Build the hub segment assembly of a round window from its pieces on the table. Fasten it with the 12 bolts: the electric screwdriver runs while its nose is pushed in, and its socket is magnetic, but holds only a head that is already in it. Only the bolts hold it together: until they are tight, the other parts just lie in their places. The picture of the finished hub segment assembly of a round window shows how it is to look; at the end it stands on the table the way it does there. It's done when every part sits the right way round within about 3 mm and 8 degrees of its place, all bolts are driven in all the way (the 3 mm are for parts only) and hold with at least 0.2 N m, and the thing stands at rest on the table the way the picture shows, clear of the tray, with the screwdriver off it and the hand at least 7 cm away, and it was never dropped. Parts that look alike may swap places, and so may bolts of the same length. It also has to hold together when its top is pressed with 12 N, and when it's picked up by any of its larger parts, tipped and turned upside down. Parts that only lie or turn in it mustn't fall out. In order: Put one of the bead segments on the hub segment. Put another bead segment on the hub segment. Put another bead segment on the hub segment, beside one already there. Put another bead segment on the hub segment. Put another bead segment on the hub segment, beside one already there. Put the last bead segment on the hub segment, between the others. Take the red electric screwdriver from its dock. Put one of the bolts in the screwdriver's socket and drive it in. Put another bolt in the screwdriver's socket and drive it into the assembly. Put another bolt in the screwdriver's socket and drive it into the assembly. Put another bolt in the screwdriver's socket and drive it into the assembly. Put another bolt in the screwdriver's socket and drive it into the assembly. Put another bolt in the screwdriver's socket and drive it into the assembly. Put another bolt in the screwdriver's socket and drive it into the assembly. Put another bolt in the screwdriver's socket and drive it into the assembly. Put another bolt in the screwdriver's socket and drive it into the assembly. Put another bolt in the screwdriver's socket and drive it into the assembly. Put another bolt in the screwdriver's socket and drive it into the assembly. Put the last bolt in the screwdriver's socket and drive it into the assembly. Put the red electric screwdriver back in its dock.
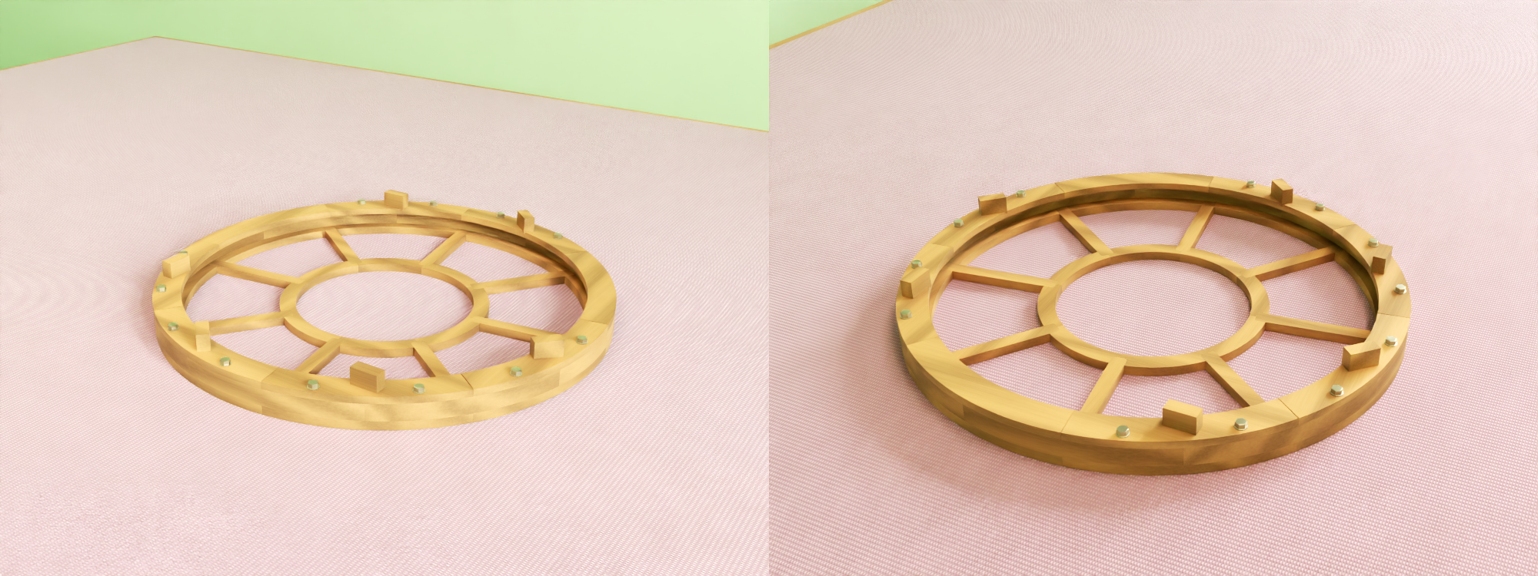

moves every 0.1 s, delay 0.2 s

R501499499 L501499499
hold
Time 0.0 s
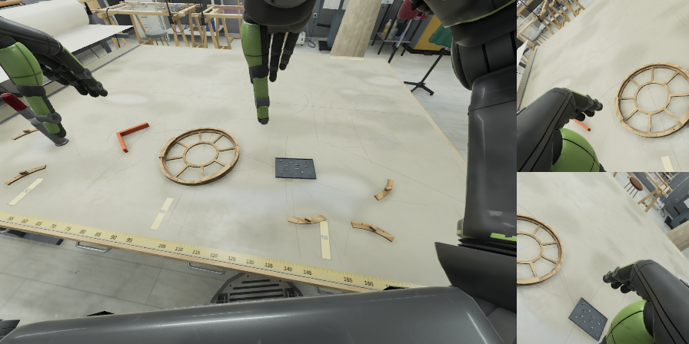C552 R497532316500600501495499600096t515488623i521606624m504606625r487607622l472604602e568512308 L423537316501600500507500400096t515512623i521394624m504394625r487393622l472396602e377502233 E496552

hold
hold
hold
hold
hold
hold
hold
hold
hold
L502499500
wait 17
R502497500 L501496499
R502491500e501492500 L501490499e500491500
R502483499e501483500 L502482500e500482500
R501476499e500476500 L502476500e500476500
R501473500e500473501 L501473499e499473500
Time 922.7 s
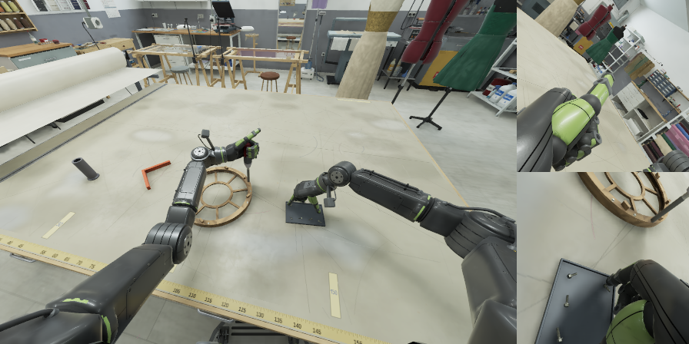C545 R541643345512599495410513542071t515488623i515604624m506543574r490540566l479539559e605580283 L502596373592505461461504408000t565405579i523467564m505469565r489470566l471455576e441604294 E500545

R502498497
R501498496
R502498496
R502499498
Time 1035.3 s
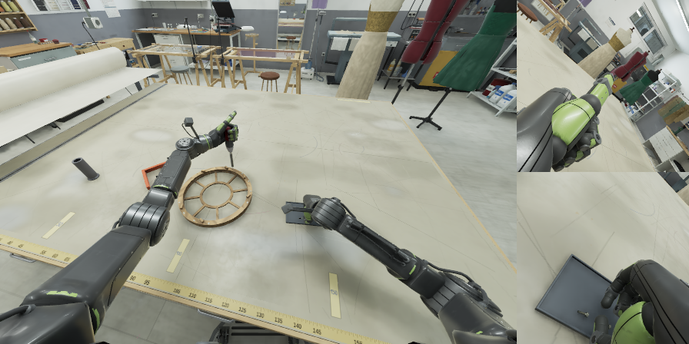C545 R541642335501600502515498599002t517534606i518559608m506543574r490540566l479539560e597608263 L483591398600503494494504400000t565405579i523467564m505470564r489470564l471455575e429593301 E500545

L499500499
L499500499
L499500499
L500499500
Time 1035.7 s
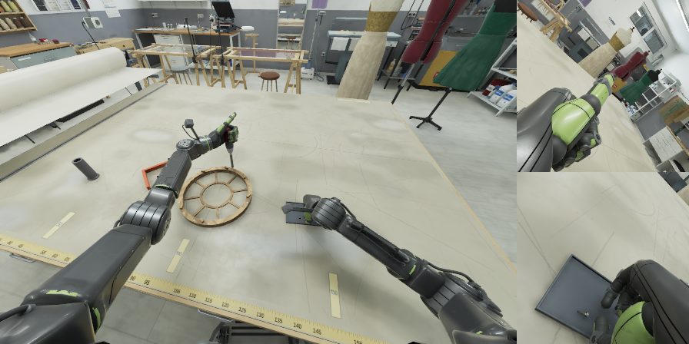C545 R541642335501600502515498599002t517534606i518559608m506543574r490540566l479539560e597608263 L483593399600503494494504400000t565405579i523467564m505470564r489470564l471455575e429593302 E500545

L500500500
L500500499
L500499497
L500500497
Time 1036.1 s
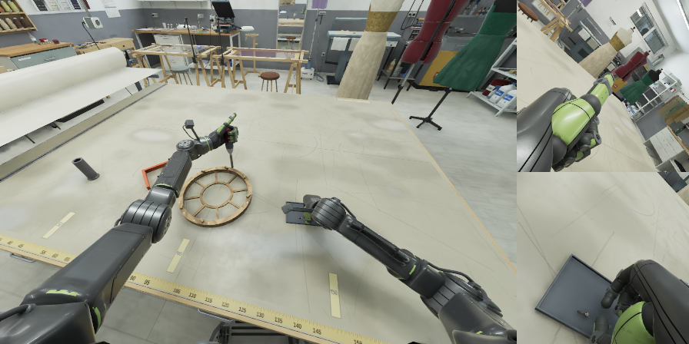C545 R541642335501600502515498599002t517534606i518559608m506543574r490540566l479539560e597608263 L483594399600503494494504400000t565405579i523467564m505470564r489470564l471455575e430592302 E500545

L499500498
hold
hold
hold
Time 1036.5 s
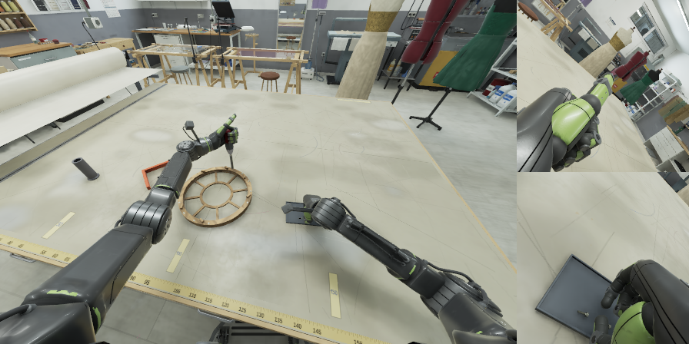C545 R541642335501600502515498599002t517534606i518559608m506543574r490540566l479539560e597608263 L483595399600503494494504400000t565405579i523467564m505470564r489470564l471455575e430593302 E500545

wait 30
L500499499
L500502499
L500503498
L500504498
L499505498500500501500
L499505499
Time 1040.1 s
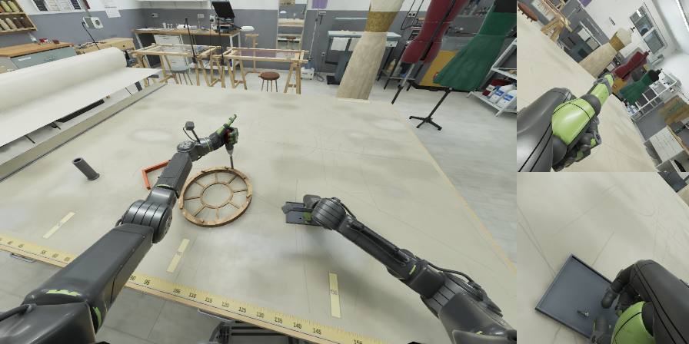C545 R541642335501600502515498599002t517534606i518559608m506543574r490540566l479539560e597608263 L483595399600503494494504400000t565405579i523467564m505470564r489470564l472455575e430592302 E500545

L499506499
hold
L498505499
L498506499
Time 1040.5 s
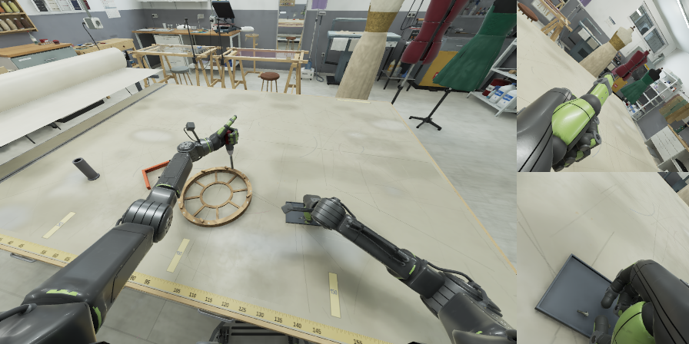C545 R541642335501600502515498599002t517534606i518559608m506543574r490540566l479539560e597608263 L483596399600504494494504400000t565405579i523467564m505470564r489470564l472455575e430592303 E500545

hold
L498506498
L498506498
hold
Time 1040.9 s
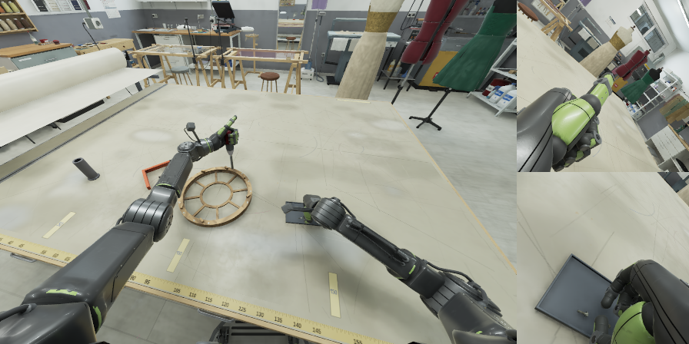C545 R541642335501600502515498599002t517534606i518559608m506543574r490540566l479539560e597608263 L483596400600504494494504400000t565405579i523467564m505470564r489470564l472455575e431592303 E500545

L498506498
L498507498
hold
hold
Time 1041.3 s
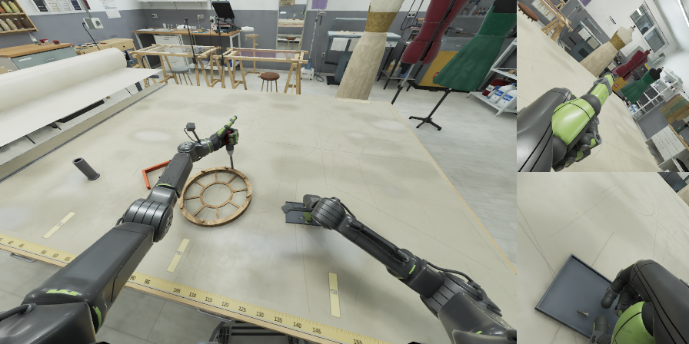C545 R541642335501600502515498599002t517534606i518559608m506543574r490540566l479539560e597608263 L483597400600504494494504400000t565405579i523467564m505470564r489470564l472455575e431592303 E500545

hold
L498507499
hold
L498507498
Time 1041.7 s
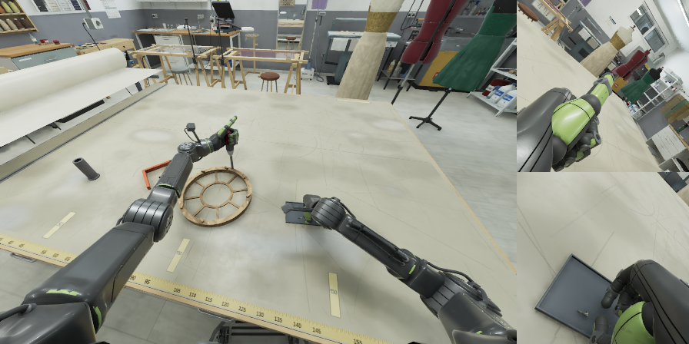C545 R541642335501600502515498599002t517534606i518559608m506543574r490540566l479539560e597608264 L483597400600504494494504400000t565405579i523467564m505470564r489470564l472455575e431592303 E500545

hold
hold
hold
hold
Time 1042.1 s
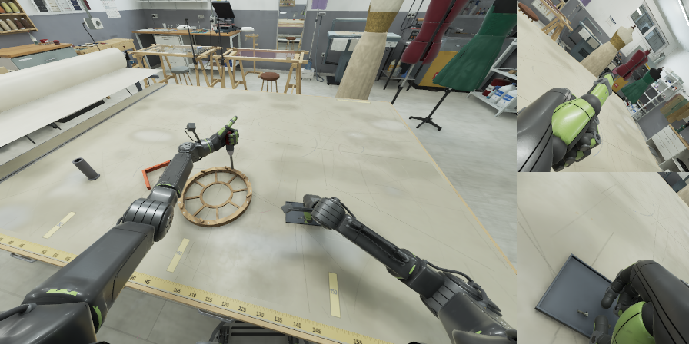C545 R541642335501600502515498599002t517534606i518559608m506543574r490540566l479539560e597608264 L483597400600505494494504400000t565405579i523467564m505470564r489470564l472455575e431591304 E500545

hold
L498507498
hold
hold
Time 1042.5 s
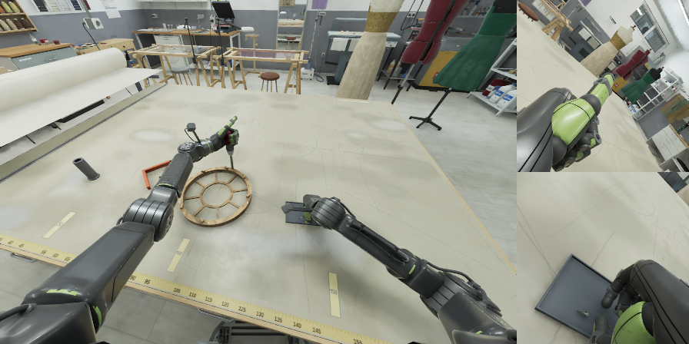C545 R541642335501600502515498599002t517534606i518559608m506543574r490540566l479539560e597608264 L483597400600505494494504400000t565405579i523467564m505470564r489470564l472455575e431591303 E500545

hold
hold
L498507498
hold
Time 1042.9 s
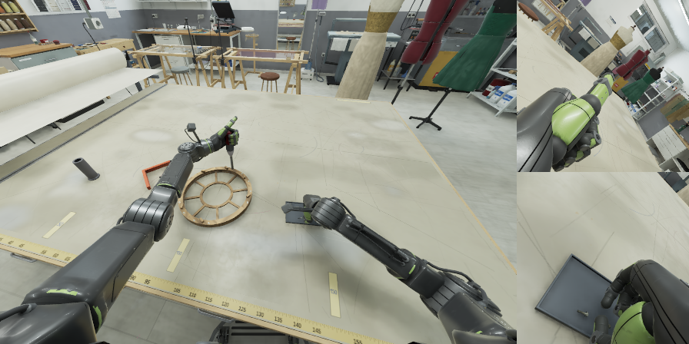C545 R541642335501600502515498599002t517534606i518559608m506543574r490540566l479539560e597608264 L483597400600505494494504400000t565405579i523467564m505470564r489470564l472455575e431591304 E500545

hold
hold
hold
hold
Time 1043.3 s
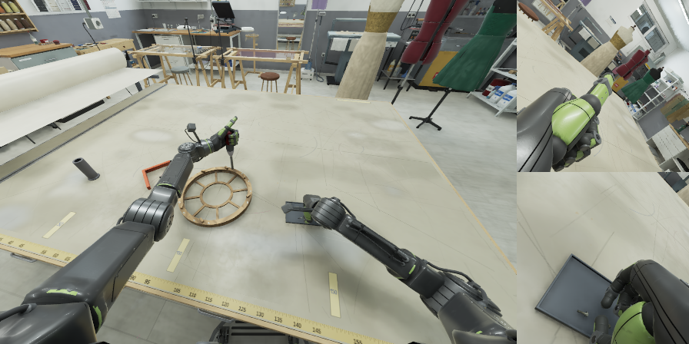C545 R541642335501600502515498599002t517534606i518559608m506543574r490540566l479539560e597608264 L483597400600505494494504400000t565405579i523467564m505470564r489470564l472455575e431591304 E500545

L497507498
hold
Lr499497494
hold
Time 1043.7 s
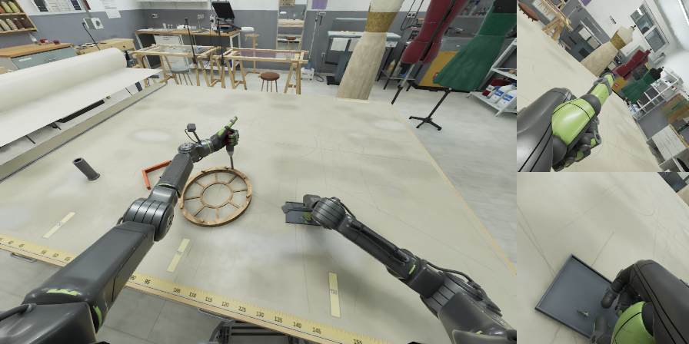C545 R541642335501600502515498599002t517534606i518559608m506543574r490540566l479539560e597608264 L483597400600505494494504400000t565405579i523467564m505470564r489470564l472455575e431591304 E500545

L498507498
hold
hold
hold
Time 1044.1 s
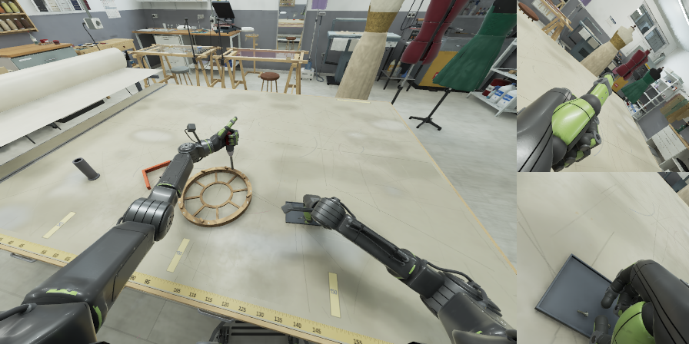C545 R541642335501600502515498599002t517534606i518559608m506543574r490540566l479539560e597608264 L483598400600505494494504400000t565405579i523467564m505470564r489470564l472455575e431591304 E500545

hold
hold
hold
Le529504501
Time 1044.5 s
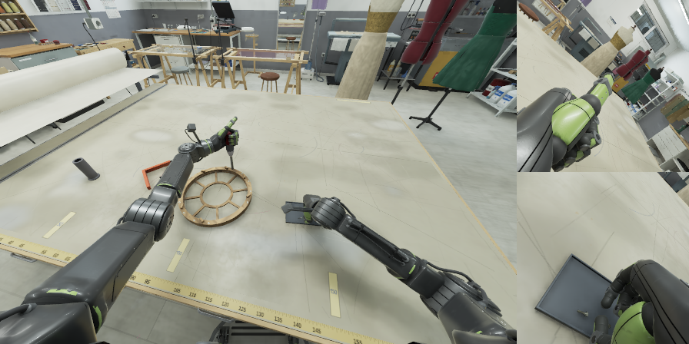C545 R541642335501600502515498599002t517534606i518559608m506543574r490540566l479539560e597608264 L483598400600505494494504400000t565405579i523467564m505470564r489470564l472455575e431591304 E500545

hold
hold
hold
hold
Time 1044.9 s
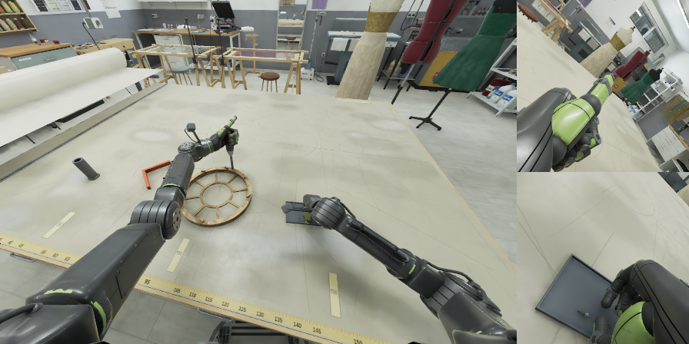C545 R541642335501600502515498599002t517534606i518559608m506543574r490540566l479539560e597608264 L483597400600504495495504400000t565405579i523467564m505470564r489471564l472456576e437592304 E500545

hold
hold
hold
hold
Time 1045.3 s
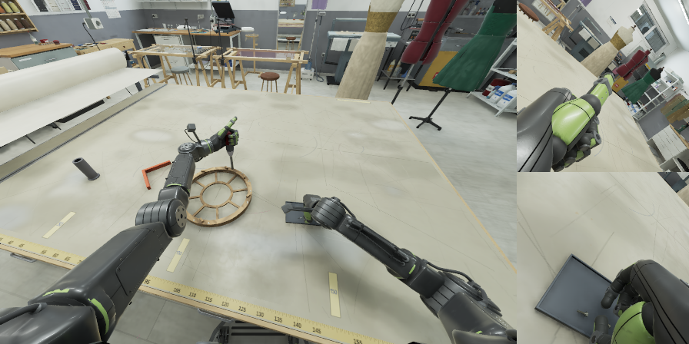C545 R541642335501600502515498599002t517534606i518559608m506543574r490540566l479539560e597608264 L483598400600505494494504400000t565405579i523467564m505470563r489471564l472456576e439592304 E500545

hold
hold
hold
hold
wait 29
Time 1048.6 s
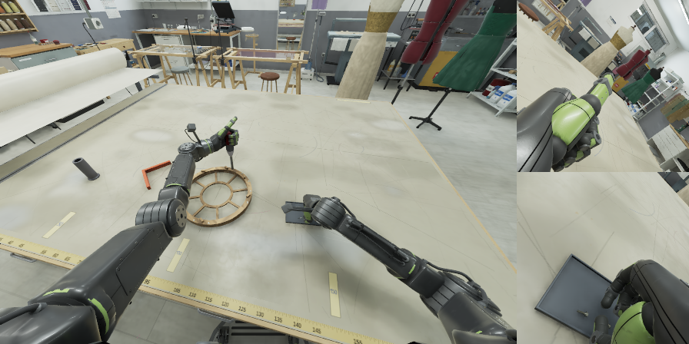C545 R541642335501600502515498599002t517534606i518559608m506543574r490540566l479539560e597608264 L483598400600505494494504400000t565405579i523467564m505470563r489471564l472456576e439592304 E500545

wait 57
Rt500498500i500503500
R497498501501497500500t499486500i498514500 L498505498
R494497503502492500500t498481506i497525509 L498504498
R491495507503485500500t498479514i496531517e508491504 L498502498
R488493511504480500500t499472517i499533514 L498500498
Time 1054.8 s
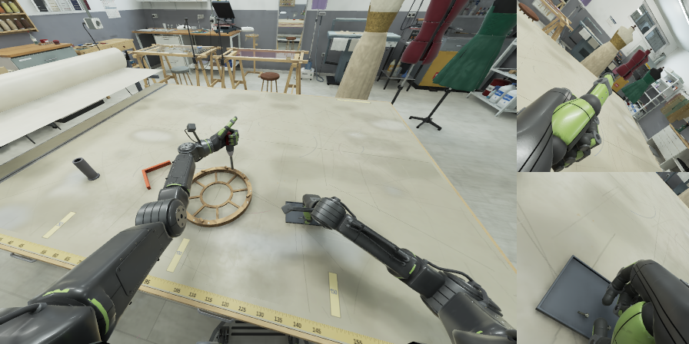C545 R540642336500600503511497599013t517527607i517567608m506543574r490540566l479539560e597608264 L483597400600505494494504400000t565405579i523467564m505470563r489471564l472456576e439592304 E500545

R488491513505477501500t502471510 L499499498
R489491514505477501500t501479503 L499499498
R489492513505478502500t499490499i500502500
R490495511505480502500 L499500498
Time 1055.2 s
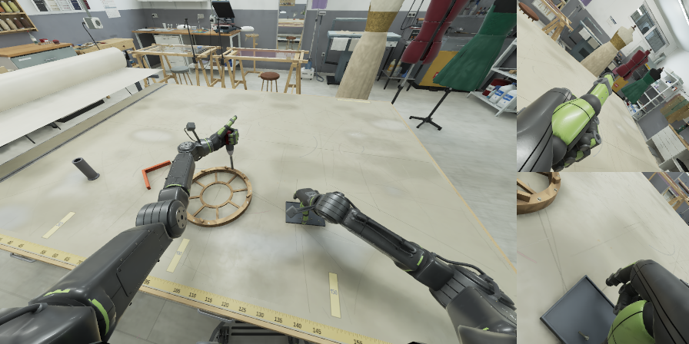C545 R535638342498599510477490597068t517491624i515605624m506543574r490540566l479539560e602602266 L483596400600504494494504400000t565405579i523467564m505470563r489471564l472456575e439593303 E500545

R493502507503487502500
R496510503501495501500
R498511500
R499508499
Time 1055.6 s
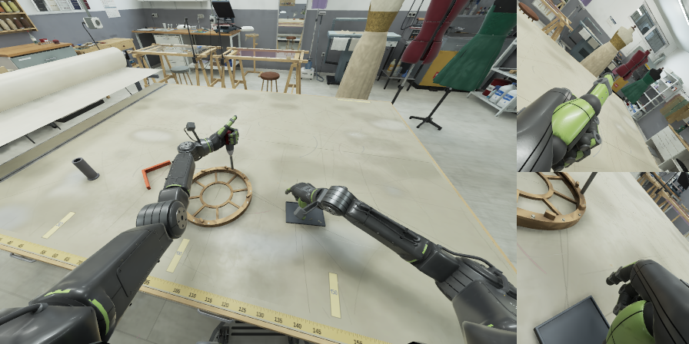C545 R532639345493599513458485590071t515488623i515605624m506543574r490540566l479539560e603600268 L483596399600504494494504400000t565405579i523467564m505470563r489471564l472456575e439593303 E500545

R500504501
R501501503
R501499504
R500499504
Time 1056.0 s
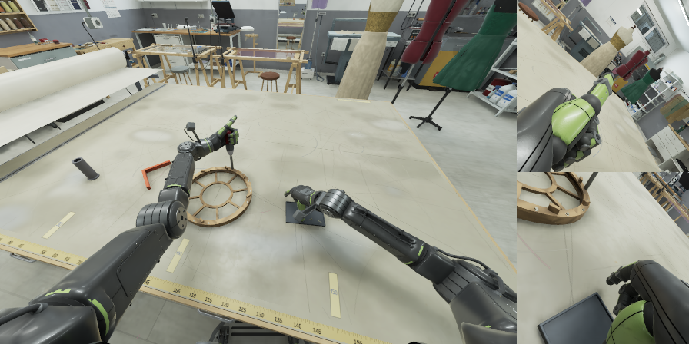C545 R532642346493599513458485589071t515488623i515605624m506543574r490540566l479539560e602601267 L483596399600504494494504400000t565405579i523467564m505470563r489471564l472456575e439593303 E500545

R500499504
R500499504
R500499504
R499499504
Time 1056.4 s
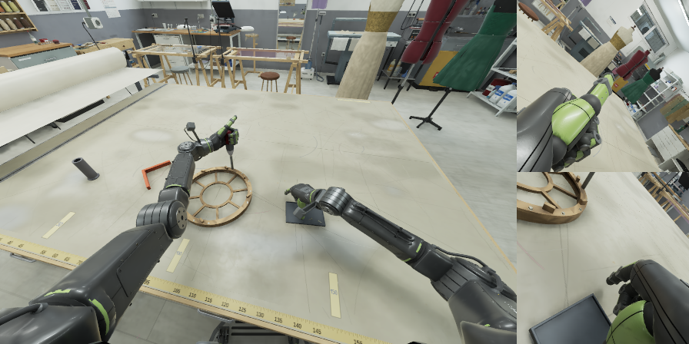C545 R532642348493599513458485590071t515488623i515605624m506543574r490540566l479539560e602601268 L483596399600504494494504400000t565405579i523467564m505470563r489471564l472456575e439593303 E500545

R498499504
R497499504
R497499504
R496499503
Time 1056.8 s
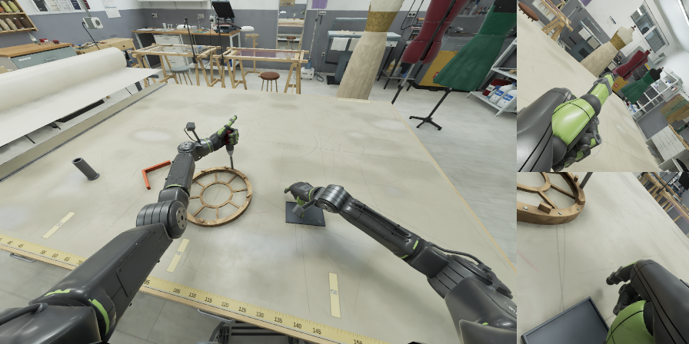C545 R532643350493599513458485590071t515488623i515605624m506543574r490540566l479539560e601601269 L483596399600504494494504400000t565405579i523467564m505470563r489471564l472456575e439593303 E500545

R496499503
R496498503
R498496502
R501493500t500504501i500496501
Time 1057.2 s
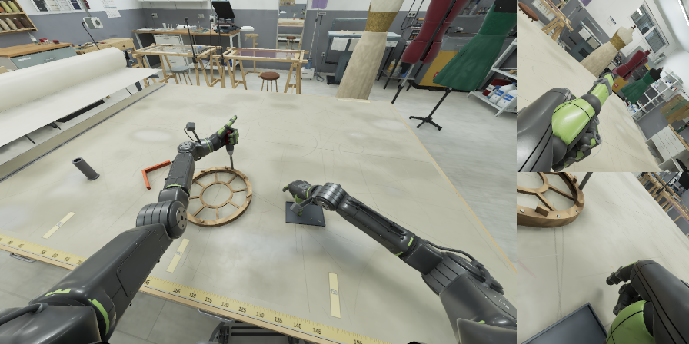C545 R531642352493599513458485590071t515488623i515605624m506543574r490540566l479539560e599601271 L483596399600504494494504400000t565405579i523467564m505470563r489471564l472456575e439593303 E500545

R502488498500502500500t500515501i500482498
R502483496500505500500t500517498i500482497
R501486493500514500500t500514495i500485490
R502494490499524499500t500511489i501487485e489512498
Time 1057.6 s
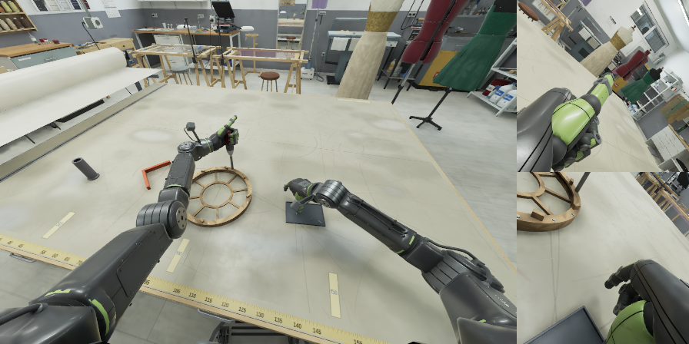C545 R531639352493599513460485590056t515497624i515593624m506543574r490540566l479539560e599601272 L483596399600504494494504400000t565405579i523467564m505470563r489471564l472456575e439593303 E500545

R502498489499528499500t500511485i501489487
R502499488499530500500t501512488i501490493
R502500488499530500500t501513492i501491498
R502500488498530499500t501510497i501488500
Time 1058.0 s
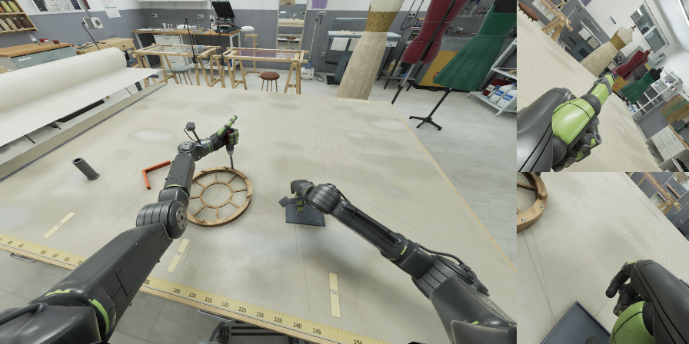C545 R532636348499599514494486599031t516514611i516576608m506543574r490540566l479539560e595605271 L483596399600504494494504400000t565405579i523467564m505470563r489471564l472456575e439593303 E500545

R502500488498530499500t501510499i501489500
R502500488498530500500i501495500e471512507
R502502489499530500500t501505500i501496500
R503504489499530500500t500503500i500499500
